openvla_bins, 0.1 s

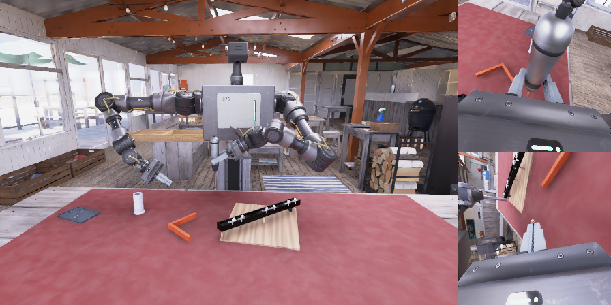R -275 138 1154, 84 54 -7, -54 83 -16, 2. L -62 32 1081, -88 47 9, -3 -24 97, 35. Base. Camera 527, 0 -97 -24

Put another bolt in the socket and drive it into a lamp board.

137 132 128 106 118 125 0 121 127 131 128 128 128 1 128 128 128
